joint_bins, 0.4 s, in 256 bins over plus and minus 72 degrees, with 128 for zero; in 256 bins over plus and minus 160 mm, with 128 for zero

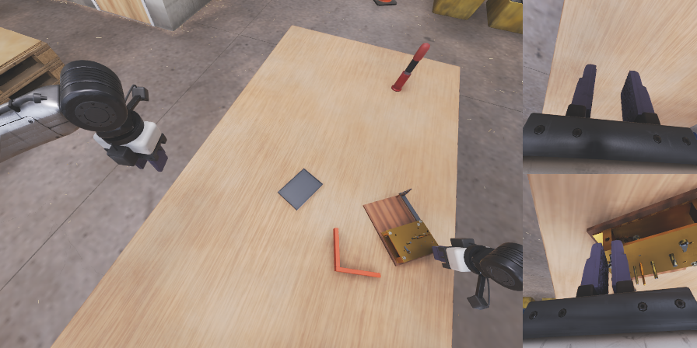R joints 32 96 -75 116 65 -36 28, 318 -525 62, 26 2 -97, -9 100 0, 8. L joints 95 55 -85 118 96 -97 -124, 451 251 323, 0 1 -100, -12 -99 -1, 32. Torso joints 334. Base. Head 2 62. Camera 224 2 704, 47 2 -88, 3 -100 0

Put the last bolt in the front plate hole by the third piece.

128 127 128 127 127 129 129 0 127 128 128 128 127 129 128 87 128 128 128 128 128 128
